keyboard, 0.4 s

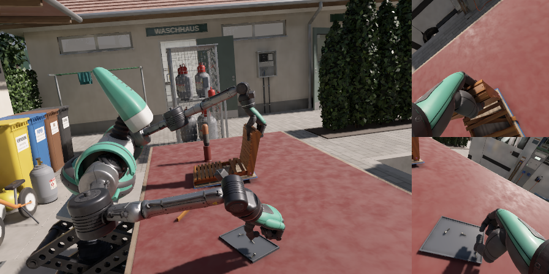R 105 439 669, -12 95 29, 92 0 38, 0, tips 18 36 107, 18 58 108, 6 44 74, -10 40 66, -22 40 59. L 171 298 1169, -39 91 -15, -91 -41 -8, 0, tips 9 -35 122, 21 -51 122, 5 -50 121, -12 -52 119, -27 -68 109. Base. Camera 481, -2 22 97, 100 9 0

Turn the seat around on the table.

R> x1
